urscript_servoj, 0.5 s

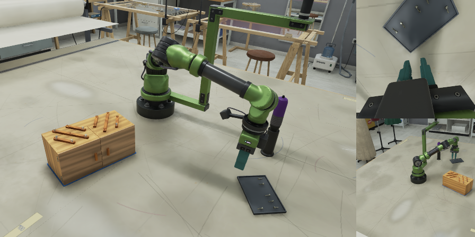R joints -36 62 60 69 -82 98 -35, 223 471 837, 1 -9 -100, 99 13 -1, 23. Camera 879 607 1348, -75 -42 -51, -52 85 6
servoj([-0.6302, 1.0774, 1.0485, 1.1964, -1.4292, 1.7075, -0.6128])
rq_move(193)

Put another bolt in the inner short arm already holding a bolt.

servoj([-0.9100, 1.2159, 0.9225, 0.8505, -1.5004, 1.7893, -1.1282])
rq_move(185)
